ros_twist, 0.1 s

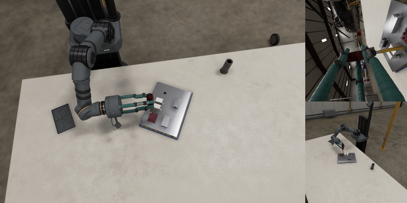R 582 313 187, 0 100 0, 50 0 -87, 45. Base. Camera 935 288 1002, -40 4 -92, 14 99 -2

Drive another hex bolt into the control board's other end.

twist: {linear: {x: 0.005, y: -0.052, z: 0.064}, angular: {x: -0.13, y: 0.15, z: 0.00}}
gripper: {position: 0.030}
cmd_vel: {linear: {x: 0.000, y: 0.000}, angular: {z: 0.00}}
